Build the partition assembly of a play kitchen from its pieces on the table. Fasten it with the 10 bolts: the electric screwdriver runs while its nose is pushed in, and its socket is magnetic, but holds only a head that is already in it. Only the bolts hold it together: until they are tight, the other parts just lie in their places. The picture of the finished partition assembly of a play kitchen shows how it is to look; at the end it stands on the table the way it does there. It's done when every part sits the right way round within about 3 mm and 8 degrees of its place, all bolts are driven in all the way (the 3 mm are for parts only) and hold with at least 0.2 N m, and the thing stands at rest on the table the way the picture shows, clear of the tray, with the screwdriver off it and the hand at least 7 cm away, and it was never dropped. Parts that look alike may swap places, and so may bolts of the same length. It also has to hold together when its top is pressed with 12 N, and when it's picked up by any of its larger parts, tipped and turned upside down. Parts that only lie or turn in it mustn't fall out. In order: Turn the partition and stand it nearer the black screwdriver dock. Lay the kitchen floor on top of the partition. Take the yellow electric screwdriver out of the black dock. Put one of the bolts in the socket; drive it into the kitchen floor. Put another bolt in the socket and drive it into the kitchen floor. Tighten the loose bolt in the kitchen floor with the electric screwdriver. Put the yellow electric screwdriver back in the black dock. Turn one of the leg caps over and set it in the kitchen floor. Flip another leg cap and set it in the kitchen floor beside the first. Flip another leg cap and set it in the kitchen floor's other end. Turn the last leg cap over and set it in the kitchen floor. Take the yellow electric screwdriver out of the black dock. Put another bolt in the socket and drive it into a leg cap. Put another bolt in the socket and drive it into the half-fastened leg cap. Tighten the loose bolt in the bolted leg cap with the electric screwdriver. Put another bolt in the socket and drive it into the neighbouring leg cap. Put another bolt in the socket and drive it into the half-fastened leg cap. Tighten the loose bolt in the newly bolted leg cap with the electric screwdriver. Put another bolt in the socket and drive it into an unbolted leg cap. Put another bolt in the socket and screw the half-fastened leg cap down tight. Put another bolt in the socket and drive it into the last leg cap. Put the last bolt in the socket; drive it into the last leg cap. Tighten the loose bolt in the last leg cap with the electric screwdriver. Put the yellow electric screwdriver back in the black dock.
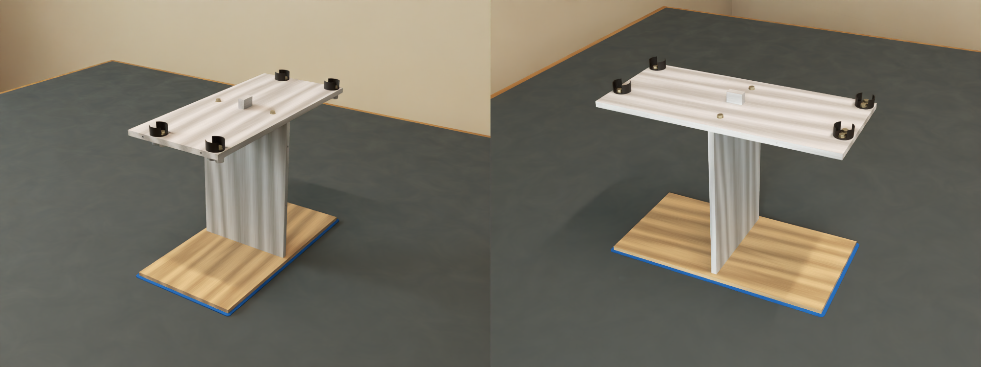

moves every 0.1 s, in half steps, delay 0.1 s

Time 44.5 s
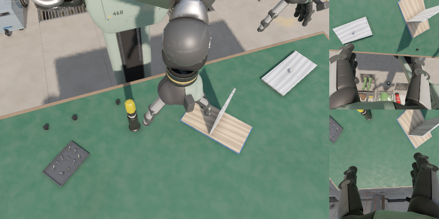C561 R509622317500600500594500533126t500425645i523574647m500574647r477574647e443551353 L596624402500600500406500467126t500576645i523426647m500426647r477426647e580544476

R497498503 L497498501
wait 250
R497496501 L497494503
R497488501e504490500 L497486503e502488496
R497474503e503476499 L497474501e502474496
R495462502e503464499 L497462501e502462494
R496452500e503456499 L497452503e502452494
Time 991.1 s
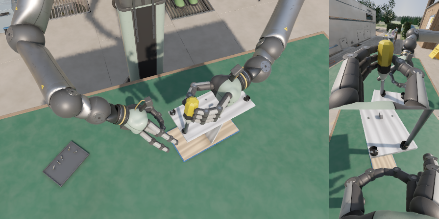C561 R501671333579560514527486405000t500492628i523589639m500504629r477588639e398625380 L520629324417499444444500583027t500524644i523480646m500480646r477480647e610606434

hold
L499500502
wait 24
L501498503t500475489
L501494503
L499492502
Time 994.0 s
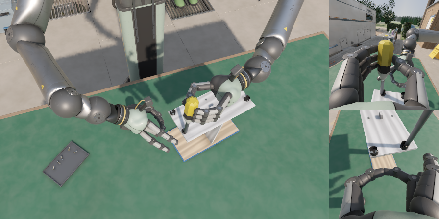C561 R501671333579560514527486405000t500492628i523589639m500504629r477588639e398625380 L521629324417499444444500583027t500524644i523480646m500480646r477480647e610606434

L499492502
Lt500475490
L501496503
L498500504
L498502504
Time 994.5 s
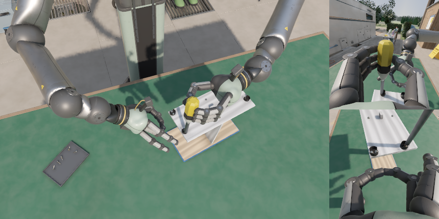C561 R501671333579560514527486405000t500492628i523589639m500504629r477588639e398625380 L521629324417500444444500583027t500524644i523480646m500480646r477480647e611606435

hold
L501500503
hold
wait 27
L499494502
L499492502
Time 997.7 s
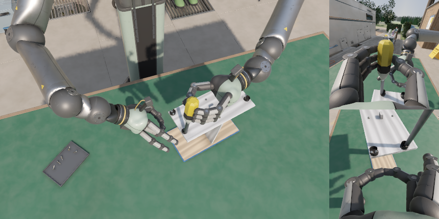C561 R501671333579560514527486405000t500492628i523589639m500504629r477588639e398625380 L521629324417499444444500583027t500524644i523480646m500480646r477480647e610607434

hold
hold
L501496503
L501498503
L499502502
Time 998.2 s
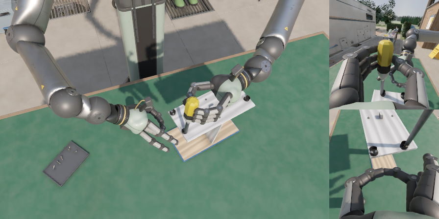C561 R501671333579560514527486405000t500492628i523589639m500504629r477588639e398625380 L521629324417500444444500583027t500524644i523480646m500480646r477480647e611606435

L499502502
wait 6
L498502504
hold
hold
hold
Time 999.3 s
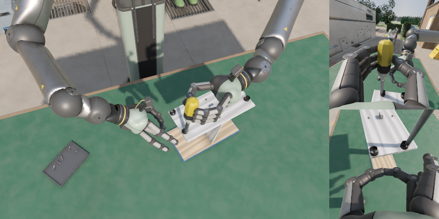C561 R501671333579560514527486405000t500492628i523589639m500504629r477588639e398625380 L521629324417499444444500583027t500524644i523479646m500480646r477480647e610607434

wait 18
L501498503
L501492503
L498492504
hold
hold
L501498503
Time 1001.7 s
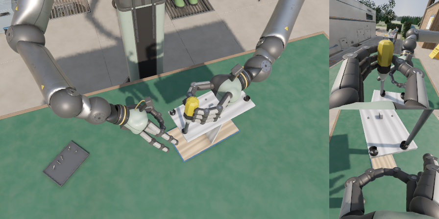C561 R501671333579560514527486405000t500492628i523589639m500504629r477588639e398625380 L520629324417500444444500583027t500524644i523479646m500480646r477480647e611606435

L501500503
L499502502
hold
hold
hold
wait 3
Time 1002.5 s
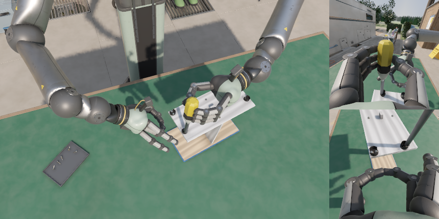C561 R501671333579560514527486405000t500492628i523589639m500504629r477588639e398625380 L521629324417499444444500583027t500524644i523479646m500480646r477480647e610607434

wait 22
L500500504
L501506503
L499510502
hold
L501508503500500500500
hold
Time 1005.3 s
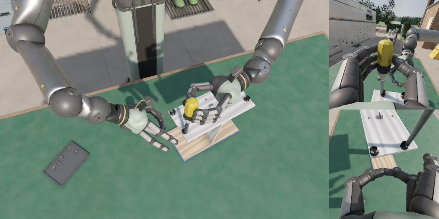C561 R501671333579560514527486405000t500492628i523589639m500504629r477588639e398625380 L520630324417499444444500583027t500524644i523479646m500480646r477480647e610607434

hold
hold
hold
hold
hold
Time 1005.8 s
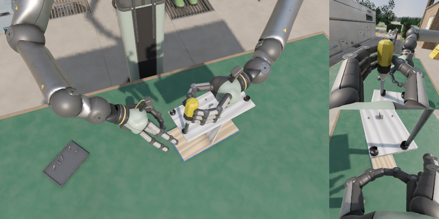C561 R501671333579560514527486405000t500492628i523589639m500504629r477588639e398625380 L521630324417498444444500583027t500524644i523479646m500480646r477480647e610607434

hold
hold
hold
hold
hold
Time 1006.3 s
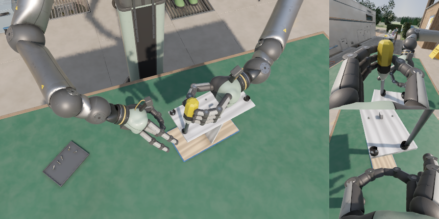C561 R501671333579560514527486405000t500492628i523589639m500504629r477588639e398625380 L521630324417499444444500583027t500524644i523479646m500480646r477480647e610607434

hold
hold
hold
hold
hold
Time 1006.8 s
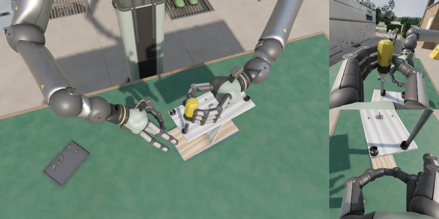C561 R501671333579560514527486405000t500492628i523589639m500504629r477588639e398625380 L521630324417499444444500583027t500524644i523479646m500480646r477480647e610608434

hold
hold
hold
hold
hold
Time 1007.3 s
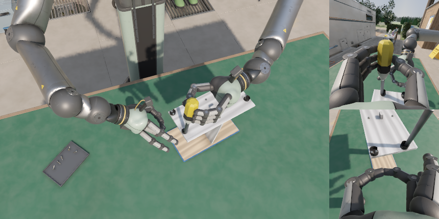C561 R501671333579560514527486405000t500492628i523589639m500504629r477588639e398625380 L521630324417499444444500583027t500524644i523479646m500480646r477480647e610608434

hold
hold
hold
hold
hold
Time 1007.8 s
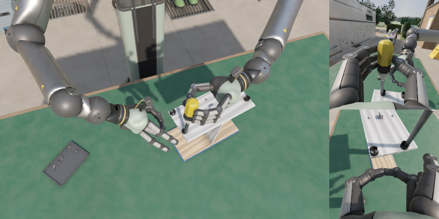C561 R501671333579560514527486405000t500492628i523589639m500504629r477588639e398625380 L521630324417499444444500583027t500524644i523479646m500480646r477480647e610608434

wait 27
Lt500476490
hold
hold
hold
hold
hold
R494500499501502503500t500500499i500502499m500499500r500503499 L498502504
R485504494503506503500t500497500i500508495m500504500r500508495 L498502505498500499500e502496496
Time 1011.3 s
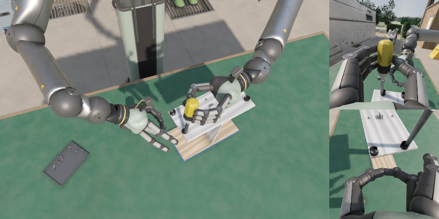C561 R501671333579560514527486405000t500492628i523589639m500504629r477588639e398625380 L521630324417499444444500583027t500524644i523479646m500480646r477480647e610608434

R473510486506512507500t500494501i500512491m500508501r500512491 L495502511493500495500
R458518482510518511500i500511492m500508501r500511491 L493500516490500493500
R445522476513526515500i500505495 L488502523484498491500
R435526474514530517500i500504496 L485502530479500489500
R431526474512532516500 L482506536474500484500
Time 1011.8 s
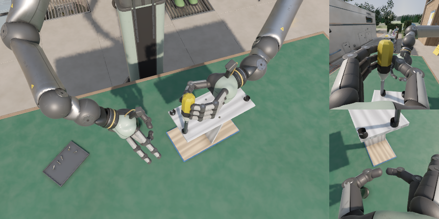C561 R488676327573568505508499400008t500487629i523601630m500512631r477602629e393624382 L518630329417498444444514582027t500524644i523479646m500480646r477480647e611607436

R428528475512532518500t500499500 L479508539470500483500
R428528480514532519500 L479510539470500483500
R428526480512534518500 L480510535472500484500
R428526484510534517500 L486506527479500489500
R427526483510534517500 L491502520485500494500e500498500
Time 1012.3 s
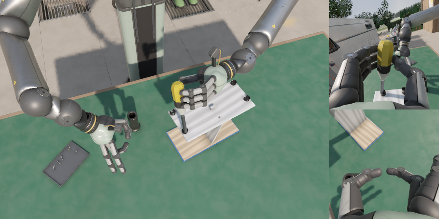C561 R470684321562578494479508402009t500486629i523603629m500512631r477602629e386622386 L513632337417496444448540575027t500524644i523479646m500480646r477480647e612608439

R426526485512534518500 L495494511
R425524487510534517500 L501484503502500501500
R424524489510534517500 L502478496508500506500
R427524488510534517500 L501472494512500507500
R427524488509534519500 L487478494516500509500
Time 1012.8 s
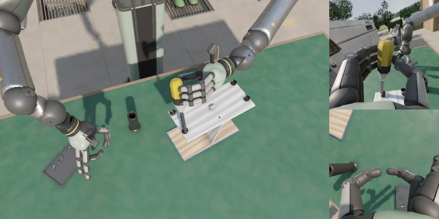C561 R449691316545588485448512416009t500486629i523603629m500512631r477602629e380619389 L512630338417496444447540575027t500524644i523479646m500480646r477480647e613607439

R427524488509534519500 L473488497518500510500
R427522488509536519500 L451504503519500511500
R427522488509536519500 L433516508522498510500
R425522487511536520500 L421528516525498509500e464530473
R427522488512536518500 L417534520525498509500
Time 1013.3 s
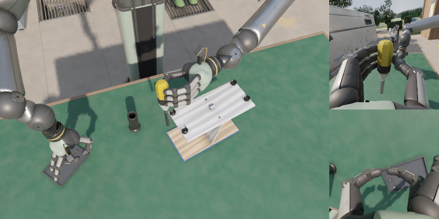C561 R428698312522596483421507439009t500486629i523603629m500512631r477602629e378618390 L500631337418499443444520580027t500524644i523479646m500480646r477480647e609610436

R428520490513536521500 L417538520525496507500
R425520491515536522500 L414542521525496507500e452536475
R428518490515536522500 L419540521525496507500
R434518491514534519500 L424540519524496504500
R448518495512528516500 L438534517520498504500
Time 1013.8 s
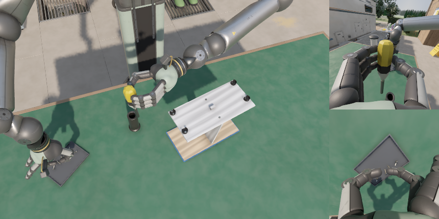C561 R405705308498600493404496473009t500486629i523603629m500512631r477602629e385616381 L475644342420509441440494580027t500524644i523479646m500480646r477480647e594622429

R462518501510520513500 L452528514516498503500
R480514502505512509500 L471522511510498502500
R491510500 L488512508504500502500r500516494
R499504502 L498504505502500501500
R501498503499500502500
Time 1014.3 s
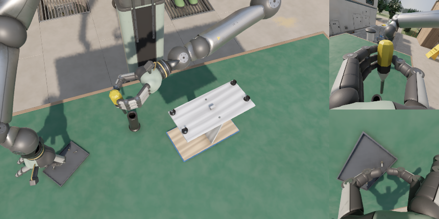C561 R399710308491600499402491483009t500486629i523603629m500512631r477602629e390616378 L467650344420513441440486579027t500524644i523479646m500480646r477480647e588626428

hold
hold
hold
hold
L503498503
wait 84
Lm500513496
Lt500476491
hold
hold
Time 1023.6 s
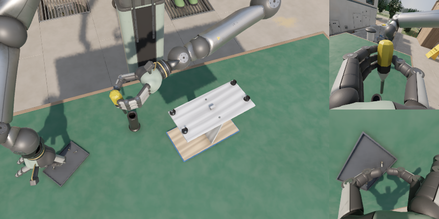C561 R399710308491600499402491483009t500486629i523603629m500512631r477602629e390616378 L467650344420513441440486579027t500524644i523479646m500480646r477480647e588626428

hold
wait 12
R503502503
R505512504
R505518504
R503516503 Li500513496
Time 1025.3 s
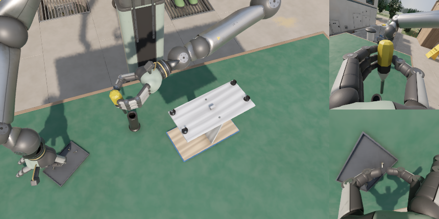C561 R400712308491600499402491483009t500486629i523603629m500512631r477602629e391617378 L467650344420513441440486579027t500524644i523480646m500480646r477480647e588626428

R503512503
R503508503
hold
R501498503
hold
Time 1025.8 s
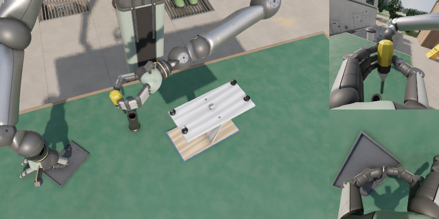C561 R400715308491600499402491483009t500486629i523603629m500512631r477602629e392618377 L467650344420513441440486579027t500524644i523479646m500480646r477480647e588626428

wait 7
R501500503
R501504503
R501506503
R500508504
R500510504
Rt500498502
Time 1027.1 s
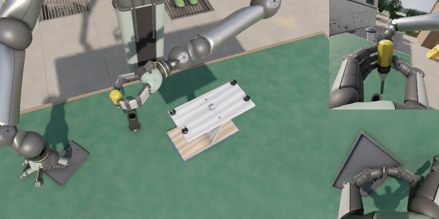C561 R400716308491600498402491483008t500487627i523603629m500512631r477602629e393618377 L467650345420513441440486579027t500524644i523479646m500480646r477480647e588626428

Rt500501502m500496500
Rt500502503
Rm500496501
Rt500502503m500496501
Rt500502502m500496501
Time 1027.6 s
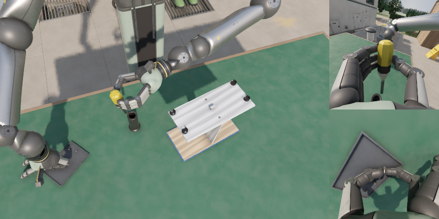C561 R400716308491600498402491483001t500490626i523603629m500509630r477602629e393618377 L467650344420513441440486579027t500524644i523479646m500480646r477480647e588626428

Rm500496501
Rt500497502m500500501
Rt500499501i500498502m500497499r500498502
Rt500501500i500495504m500495497r500495504
Rt500502500i500494505m500494497r500494505
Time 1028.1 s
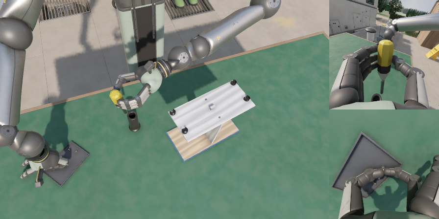C561 R400716308491600498402491483000t500491627i523602629m500506630r477602629e393618377 L467650344420513441440486579027t500524644i523479646m500480646r477480647e588626428

Rt500502500i500494505r500494505
Ri500494505r500494505e513518506
Ri500494505r500493505
Ri500493505r500493505
Ri500493504r500493504
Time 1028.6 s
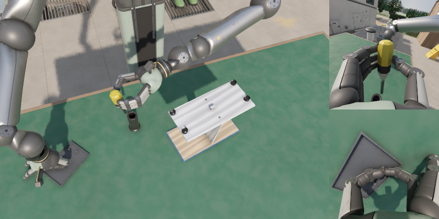C561 R400716308491600498402491483000t500491626i523594636m500506629r477594636e394620378 L467650344420513441440486579027t500524644i523479646m500480646r477480647e588626428

Ri500493504r500493504
R499504506t500502500i500493504r500493504
R499502506i500493504r500493504
R499500506t500503500i500493504r500493504
R500496504r500493504
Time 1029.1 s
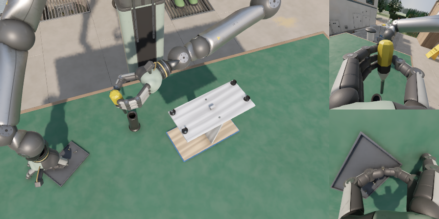C561 R400716308490600498402490483000t500491627i523586641m500506629r477586641e393620379 L467650344420513441440486579027t500524644i523479646m500480646r477480647e588626428

R502490505i500494503m500494497
R504480506t500504499
R502468505t500504498i500496502
R501466503i500497501m500493497
R501478503m500493496
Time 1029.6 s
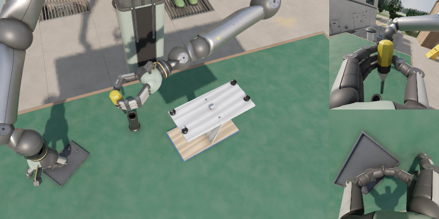C561 R400711308491600498402490483000t500491628i523579645m500505630r477580645e391619379 L467650344420513441440486579027t500524644i523479646m500480646r477480647e588626428

hold
hold
hold
hold
hold
hold
hold
Rm500494496
hold
hold
hold
hold
Rm500494497
hold
hold
hold
Rt500505497
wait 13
R505494502498496495500
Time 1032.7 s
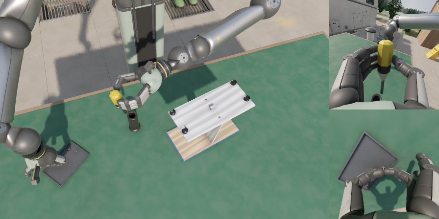C561 R400710308491600499402491483000t500491628i523577645m500505630r477580645e391619379 L467650344420513441440486579027t500524644i523479646m500480646r477480647e588626428

R512490503496490489500
R522482505493482482500t500505496
R533474505490474474500
R542470509487466466500
R551468513483460460500
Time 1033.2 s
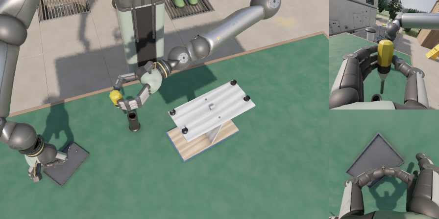C561 R405707308505600493405502470000t500491628i523577645m500505630r477580645e386619383 L467650344420513441440486579027t500524644i523479646m500480646r477480647e588626428

R556468522481458454500
R560470528479458454500m500495497
R560474533477460453500
R562480538475464452500
R565486546472466453500
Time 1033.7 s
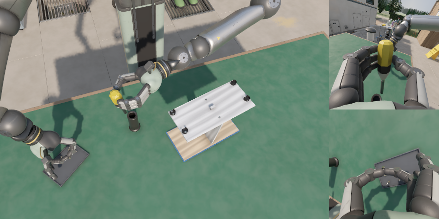C561 R420699314547587486430528434000t500491628i523577645m500505630r477580645e377621394 L467650344420513441440486579027t500524644i523479646m500480646r477480647e588626428

R565488550472468453500m500495498
R563492556472472453500
R563496560469476451500
R564498569466480452500t500504497m500497499
R564496574467484455500t500503498i500505498m500498500r500502498 Lr500515495
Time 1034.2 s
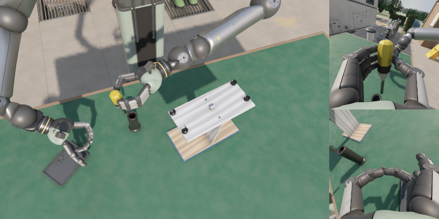C561 R438696327583553486466529411000t500491628i523577645m500505630r477580645e378628405 L467650344420513441440486579027t500524644i523479646m500480646r477480647e588626428

R565496576467488455500i500507497r500505497
R564496578465490454500i500508496r500507496
R559496569469494460500t500503497i500506497r500506497
R557494555474498469500t500505497i500503498m500496499r500503499
R550494539481498479500t500505496i500499500m500495498r500499500
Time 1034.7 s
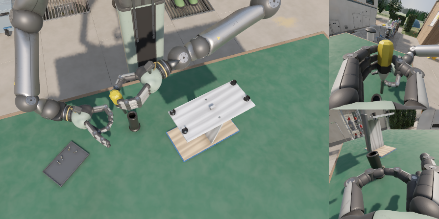C561 R456695347598511485484509402000t500491628i523585642m500505630r477585641e384637415 L467650344420513441440486579027t500524644i523479646m500480646r477480647e588626428

R542496525489498486500t500506496i500496502m500494498r500496502
R527496512i500495503m500494497
R517498505i500495503r500495502
R508498501500500500500t500505496i500496502m500495498r500496502
Rt500504497i500499500m500497499r500499501
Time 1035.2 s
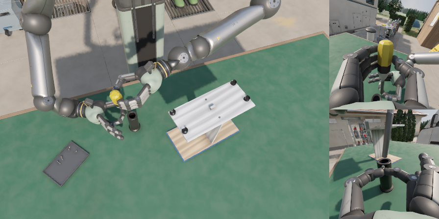C561 R465694352599498486486501401000t500491628i523582644m500505631r477582643e389640416 L467650344420513441440486579027t500524644i523479646m500480646r477480647e588626428

Ri500503498r500502499
Ri500506497r500505498
Ri500506497r500505497
Ri500505497r500505497
hold
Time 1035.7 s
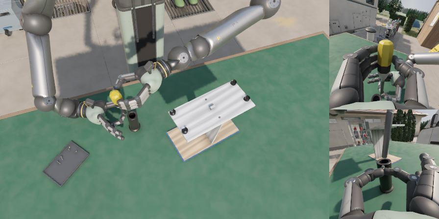C561 R465694352599498486486501401000t500491628i523585642m500505631r477585642e389640416 L467650344420513441440486579027t500524644i523479646m500480646r477480647e588626428

Ri500503499r500503498
Ri500502499
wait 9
R503498503
R505496502
R511494500
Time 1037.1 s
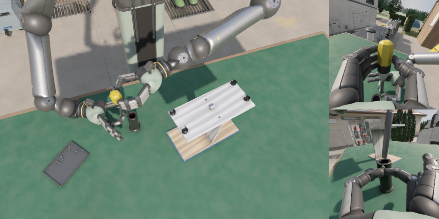C561 R465694352599498486486501401000t500491628i523588640m500505631r477588639e389640416 L467650344420513441440486579027t500524644i523479646m500480646r477480647e588626428

R511496500
R508498501
hold
hold
hold
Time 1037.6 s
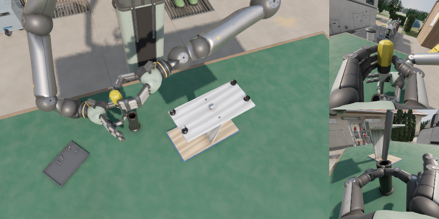C561 R467694352599498486486501401000t500491628i523588640m500505630r477588639e390641417 L467650344420513441440486579027t500524644i523479646m500480646r477480647e588626428

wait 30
L501498503
R505498502 L503508503e498496495
L502518505
L503518503
L503512503
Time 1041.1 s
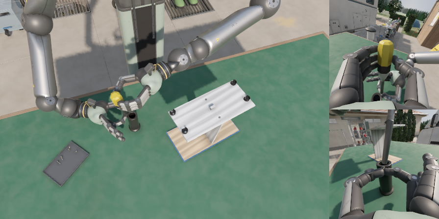C561 R467694352599498486486501401000t500491628i523588640m500505630r477588639e390641416 L467654345420513441440486579027t500524644i523479646m500480646r477480647e587627428

Ri500499501r500499501 L503504503500500500500
L501500503
Ri500498501r500498502 L501500503
Ri500497501r500497501 L502500505
L503500508
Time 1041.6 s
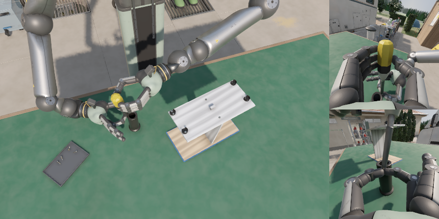C561 R467694352599498486486501401000t500491628i523587641m500505630r477587640e390641416 L467654344420513441440486579027t500524644i523479646m500480646r477480647e587627428

Ri500499501 L503498508
L503498508
Rr500500501 L502500510
L504500517490500502500
Ri500499500m500496499r500499501 L507500529479500504500t500476490
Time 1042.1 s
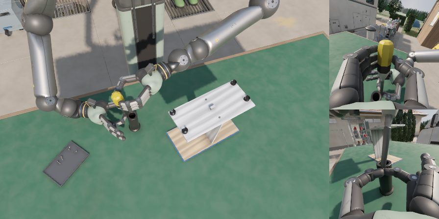C561 R467694352599498486486501401000t500491628i523585642m500505630r477585641e390641416 L467654346420512441440487579027t500524644i523480646m500480646r477480647e588627429

Rt500505496r500498501 L509502534474500504500
Rt500506496i500498501m500495498r500497501 L511504535475500502500
Ri500496502m500494498r500496502 L509508524482500501500
Ri500495503r500496502 L508510508
Ri500495502r500496502 L504512500
